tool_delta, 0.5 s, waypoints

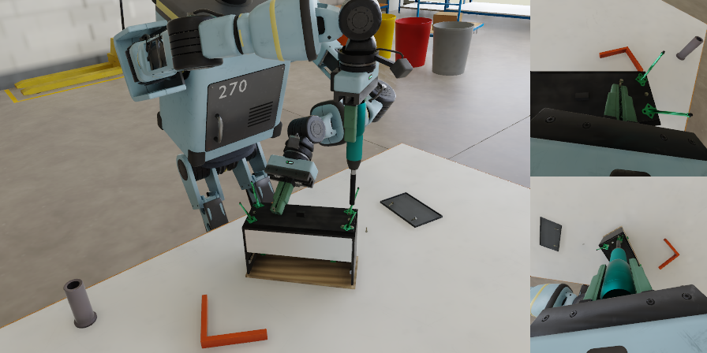R 146 342 789, -2 100 1, -48 0 -88, 36. L -11 551 860, -39 59 -71, -88 0 48, 2. Base. Camera 716, -3 48 88, 100 7 0

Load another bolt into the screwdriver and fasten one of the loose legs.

R498501462500500500464 L513497450500498501498 B500500500
